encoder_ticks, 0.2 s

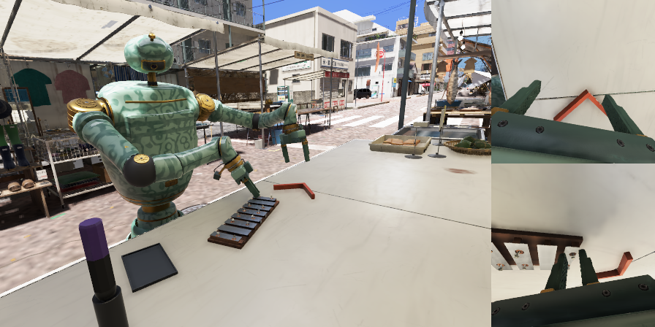R joints 74 1 -85 94 62 -91 78, 492 139 35, 43 33 -84, -65 76 -3, 20. L joints 49 67 -29 109 107 -114 -34, 504 412 103, 21 0 -98, 96 -18 20, 105. Torso joints 224. Base. Camera 1049 -530 374, -65 72 -25, 75 66 -5
2896,2060,1083,3121,2751,1015,2939,20,2602,2814,1718,3284,3261,754,1655,105,224,0,0,2048

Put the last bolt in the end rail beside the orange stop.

2896,2060,1083,3122,2751,1015,2939,20,2601,2814,1719,3284,3261,754,1656,105,224,0,0,2048
